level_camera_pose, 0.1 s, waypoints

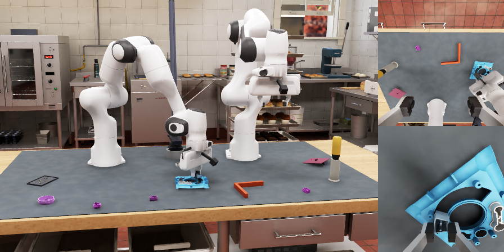R 33 574 1758, -1 100 -1, -58 -1 -81, 19. L 336 243 1621, 0 100 0, -99 0 -15, 80. Camera 612, 0 20 98, 100 0 0
R508643689499600499442499419019 L584561655500600500401500485080

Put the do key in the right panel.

R508643689500600499441499419000
